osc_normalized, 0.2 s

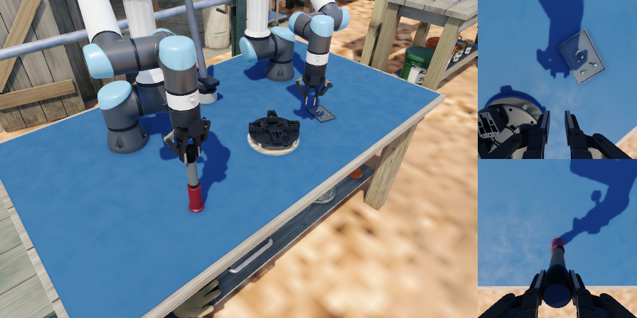R 503 -419 221, 1 0 -100, 0 100 0, 35. L 442 174 127, 0 -1 -100, 75 66 0, 23. Camera 1108 -780 788, -57 50 -65, 66 75 0

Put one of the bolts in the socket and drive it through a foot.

[0.000, 0.000, 0.000, 0.000, 0.000, 0.000, 0.41, -0.034, 0.254, -0.095, -0.006, 0.005, -0.083, 0.54]
